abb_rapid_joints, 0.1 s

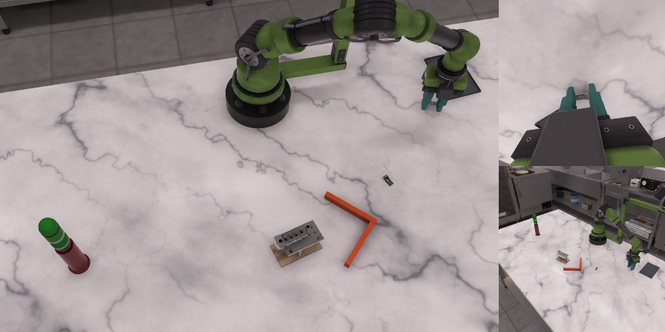R joints -45 47 43 97 -55 61 107, 114 438 25, 0 0 -100, -35 -94 0, 27. Camera 816 -187 1096, -49 10 -86, 20 98 0
MoveAbsJ [-45.0,46.6,42.8,96.6,-55.2,61.4,106.8], vmax, fine, tool0;
g_MoveTo 26.8;

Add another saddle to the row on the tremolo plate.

MoveAbsJ [-41.8,43.8,44.5,97.8,-54.2,63.3,100.5], vmax, fine, tool0;
g_MoveTo 0.0;
